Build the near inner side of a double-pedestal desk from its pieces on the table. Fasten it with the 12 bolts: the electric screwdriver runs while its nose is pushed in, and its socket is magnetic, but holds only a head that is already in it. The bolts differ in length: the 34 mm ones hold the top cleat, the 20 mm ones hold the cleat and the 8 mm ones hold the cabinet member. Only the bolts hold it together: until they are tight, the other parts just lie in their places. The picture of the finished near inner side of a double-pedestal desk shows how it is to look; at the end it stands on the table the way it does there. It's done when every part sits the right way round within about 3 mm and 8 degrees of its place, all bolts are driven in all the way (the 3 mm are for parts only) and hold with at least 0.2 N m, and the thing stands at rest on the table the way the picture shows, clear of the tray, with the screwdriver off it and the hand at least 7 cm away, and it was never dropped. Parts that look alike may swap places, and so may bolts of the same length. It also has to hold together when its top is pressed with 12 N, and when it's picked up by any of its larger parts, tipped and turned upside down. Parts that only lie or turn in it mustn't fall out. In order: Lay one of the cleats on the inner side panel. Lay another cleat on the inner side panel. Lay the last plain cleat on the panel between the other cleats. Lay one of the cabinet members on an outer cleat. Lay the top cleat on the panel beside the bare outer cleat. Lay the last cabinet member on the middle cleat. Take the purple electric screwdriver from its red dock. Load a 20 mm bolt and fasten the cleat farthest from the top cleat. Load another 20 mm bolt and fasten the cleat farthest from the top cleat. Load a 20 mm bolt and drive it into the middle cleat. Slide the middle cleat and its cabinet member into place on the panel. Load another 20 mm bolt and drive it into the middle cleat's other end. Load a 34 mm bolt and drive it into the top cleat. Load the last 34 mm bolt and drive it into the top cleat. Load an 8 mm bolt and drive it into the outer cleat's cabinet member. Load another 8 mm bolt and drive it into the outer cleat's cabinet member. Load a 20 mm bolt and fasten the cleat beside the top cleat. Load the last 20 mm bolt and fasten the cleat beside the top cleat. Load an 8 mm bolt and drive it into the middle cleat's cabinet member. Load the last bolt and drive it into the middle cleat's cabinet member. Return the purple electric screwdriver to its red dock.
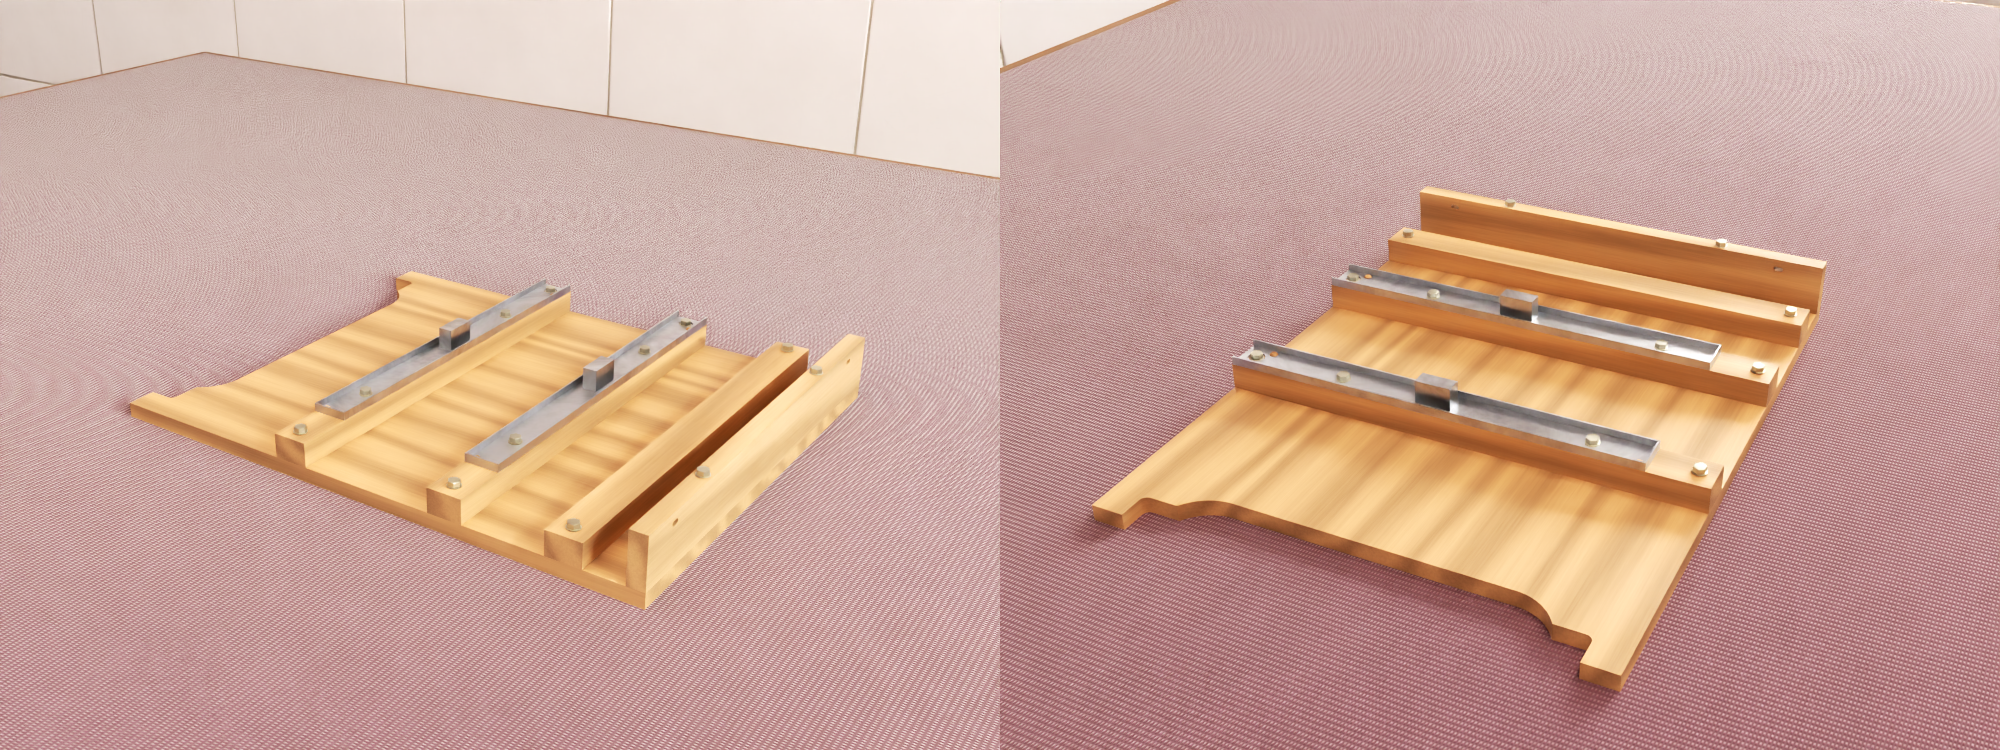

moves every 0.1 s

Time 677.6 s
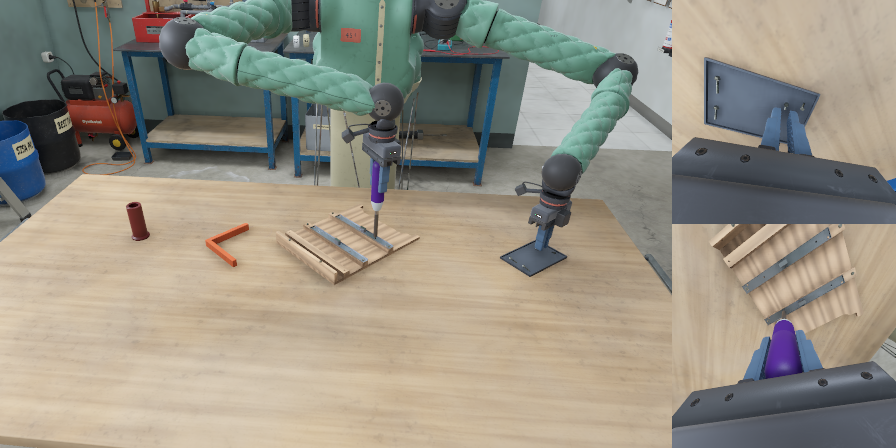C532 R531648527498600500459500591033e413566561 L639687519499600501579500562011e708599621

R499497502
R499495501
R499492500
R498489500
R497489501
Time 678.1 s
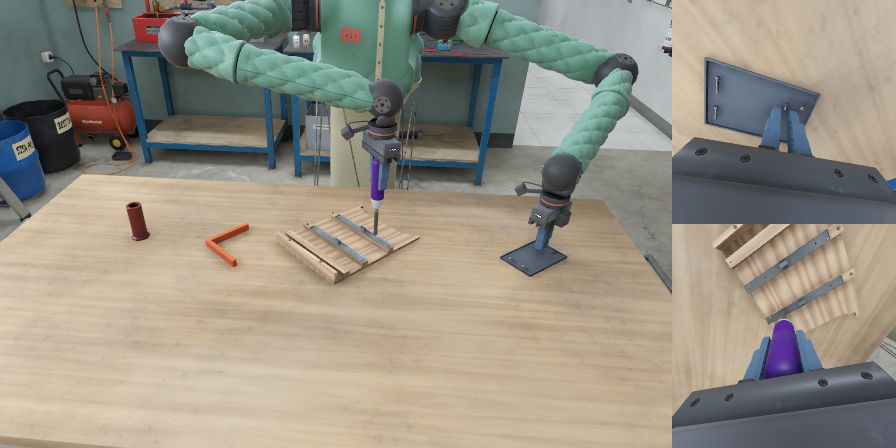C532 R531646527498600499459500591033e412565561 L639687519499600501579500562011e708599621

R496491500
R497494500
hold
hold
hold
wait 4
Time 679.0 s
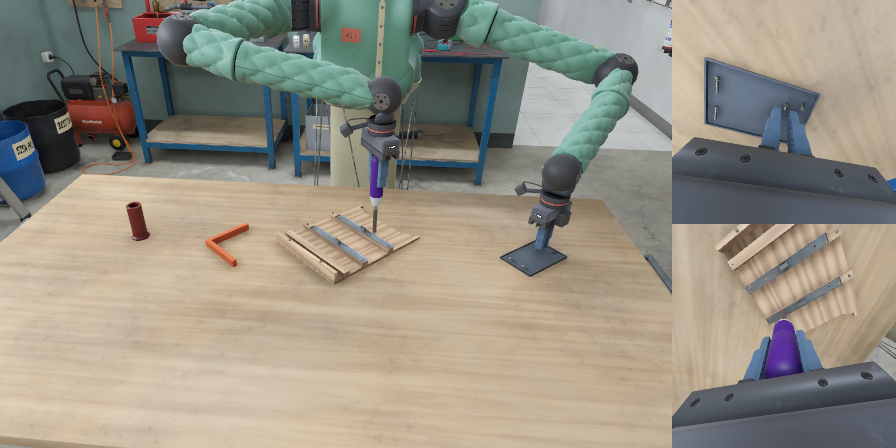C532 R530644526498600499459500591033e411564561 L639687519499600501579500562011e708599621

hold
hold
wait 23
R500499502
R501501502
R502504502
